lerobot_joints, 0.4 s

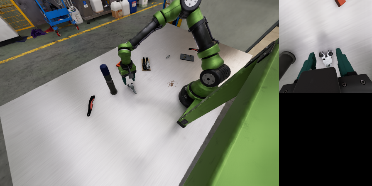R joints 12 49 58 102 -67 68 62, 373 212 42, 0 0 -100, -26 -97 0, 52. Camera 29 451 532, 38 -38 -84, -70 -71 0
{"j1.pos": 11.6, "j2.pos": 48.6, "j3.pos": 57.5, "j4.pos": 102.3, "j5.pos": -67.2, "j6.pos": 67.8, "j7.pos": 62.2, "grip.pos": 56}

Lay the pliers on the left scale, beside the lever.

{"j1.pos": 11.0, "j2.pos": 50.2, "j3.pos": 56.7, "j4.pos": 102.1, "j5.pos": -67.7, "j6.pos": 66.6, "j7.pos": 61.7, "grip.pos": 56}
